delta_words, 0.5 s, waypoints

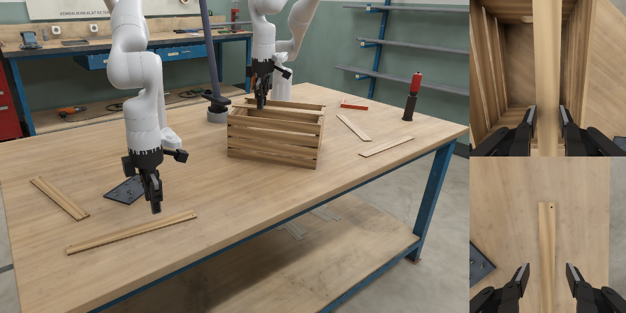R -198 452 686, 1 100 1, 46 1 -89, 56. L 93 337 1113, 0 100 0, -31 0 -95, 32. Camera 534, 0 44 90, 100 0 0

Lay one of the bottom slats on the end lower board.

R down 6 tipaway 0 L right 0 tipaway 0 close 32
